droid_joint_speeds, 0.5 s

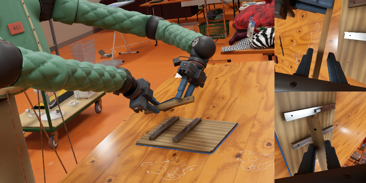R joints 82 40 -113 121 -140 30 -72, 642 32 142, 29 64 -71, -8 76 65, 20. L joints 62 38 -75 94 110 -69 -160, 745 35 174, -30 -64 -71, 30 64 -70, 30. Torso joints 765. Camera 1190 -1274 635, -41 87 -29, 91 38 -15

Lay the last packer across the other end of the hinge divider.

[-0.01, 0.00, 0.00, 0.00, -0.01, 0.00, 0.00, 1.00, 0.04, 0.06, 0.05, -0.01, 0.06, -0.09, -0.03, 0.72, 0.003]
